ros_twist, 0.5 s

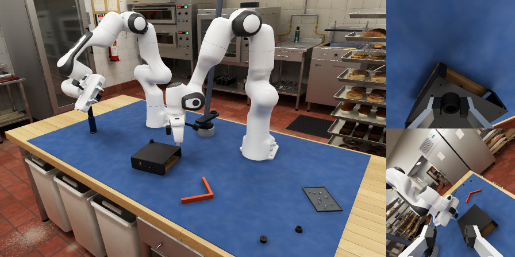R 521 -262 336, 0 100 0, 71 0 -71, 38. L 349 76 114, 1 0 -100, 70 71 1, 23. Camera 1257 891 717, -72 -57 -40, -61 79 -3

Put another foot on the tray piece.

right_twist: {linear: {x: 0.000, y: 0.000, z: 0.000}, angular: {x: 0.00, y: 0.00, z: 0.00}}
right_gripper: {position: 0.038}
left_twist: {linear: {x: -0.014, y: -0.018, z: -0.030}, angular: {x: 0.00, y: 0.01, z: -0.05}}
left_gripper: {position: 0.017}
